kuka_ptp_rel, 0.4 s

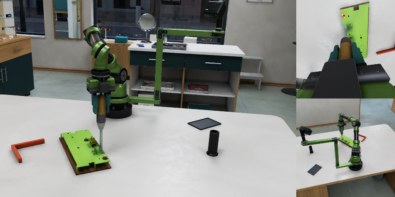R joints 22 40 48 71 -59 98 -39, 494 48 201, 0 0 -100, 53 -85 0, 35. Camera 1586 345 612, -95 -10 -31, -12 99 4

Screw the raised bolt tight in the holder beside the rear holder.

PTP_REL {A1 0.27, A2 0.23, A3 0.03, A4 1.08, A5 0.36, A6 -1.44, A7 0.92}
GRIP(0.0)
